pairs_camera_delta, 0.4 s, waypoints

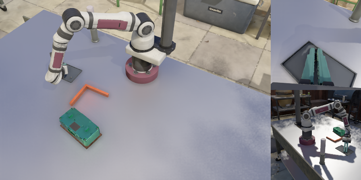R -377 -130 1306, -10 -29 95, 99 -10 7, 6. Camera 936, -1 -64 -77

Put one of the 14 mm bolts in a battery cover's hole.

position x=-1 y=-6 z=-7 rotation rx=-0.2 ry=-0.1 rz=+0.0 grip=-2
